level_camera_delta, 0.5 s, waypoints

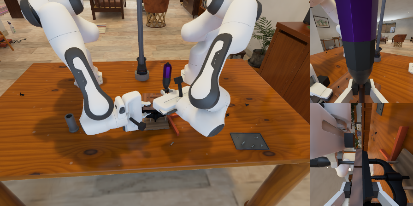R -26 537 625, 91 0 42, 0 100 0, 34. L 54 463 656, -59 -2 81, 81 3 59, 11. Camera 669, 1 63 78, 100 -1 0

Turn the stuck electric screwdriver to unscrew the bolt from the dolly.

R500500500499500500466 L502500501498456501489
